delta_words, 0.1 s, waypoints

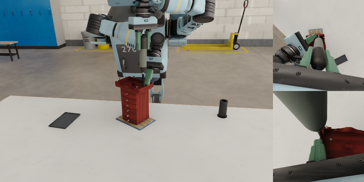R 35 355 949, -26 76 -59, -91 0 40, 0. L 20 190 939, -3 100 -2, -88 -4 -48, 32. Base. Camera 575, -1 38 92, 100 4 0

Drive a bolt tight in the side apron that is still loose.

R down 3 tipaway 1 L down 7 near 2 tipaway 0 close 10 B500500500
